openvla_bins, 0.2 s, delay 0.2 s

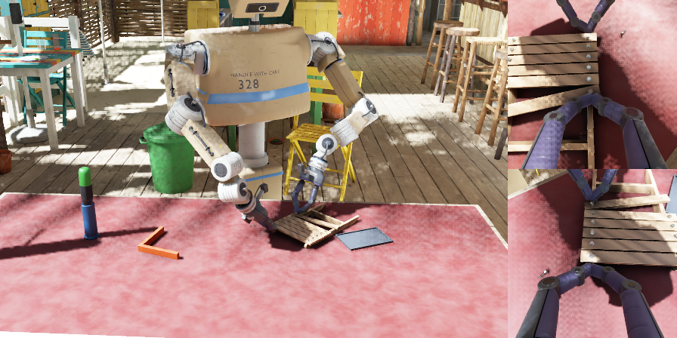R 51 183 1701, 47 52 72, 71 27 -66, 0, tips 0 -6 143, 0 1 142. L 147 133 1793, -41 91 -7, -71 -26 66, 0, tips 0 4 145, 0 -6 146. Base. Camera 828, 0 -93 -37

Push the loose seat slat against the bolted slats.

129 128 129 128 128 128 0 128 128 128 128 128 128 128 130 127 128 128 128 0 128 128 128 128 128 128 128 128 128
